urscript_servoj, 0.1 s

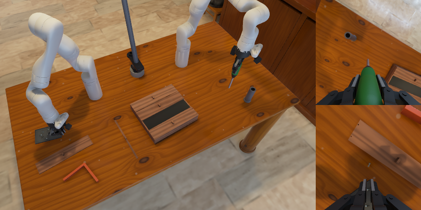R joints -30 27 23 124 -19 33 109, 293 -582 847, 0 0 -100, 67 -74 0, 7. L joints -13 18 -9 83 3 79 -26, 494 384 1083, 1 0 -100, 50 -87 0, 39. Camera 1078 -391 1966, -51 27 -82, 45 89 1
servoj([-0.5233, 0.4640, 0.3993, 2.1628, -0.3299, 0.5737, 1.9037]) # right
rq_move(233) # right
servoj([-0.2347, 0.3100, -0.1552, 1.4419, 0.0510, 1.3868, -0.4464]) # left
rq_move(139) # left

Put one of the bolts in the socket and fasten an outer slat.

servoj([-0.5045, 0.4697, 0.4098, 2.1662, -0.3325, 0.5633, 1.8710]) # right
rq_move(229) # right
servoj([-0.2346, 0.3093, -0.1552, 1.4394, 0.0510, 1.3896, -0.4464]) # left
rq_move(255) # left
